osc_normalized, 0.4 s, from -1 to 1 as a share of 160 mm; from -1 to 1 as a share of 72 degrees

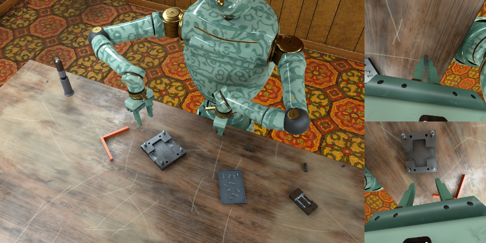R 457 -206 154, 7 16 -98, 95 -30 2, 51. L 316 75 49, 0 -1 -100, -100 -6 0, 10. Base. Camera 1243 336 1279, -57 -27 -77, -41 91 -2

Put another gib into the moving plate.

[0.239, 0.433, 0.264, 0.163, -0.095, 0.052, 0.08, 0.297, -0.174, 0.247, -0.173, 0.061, 0.213, 1.00, 0.000, 0.000, 0.000]
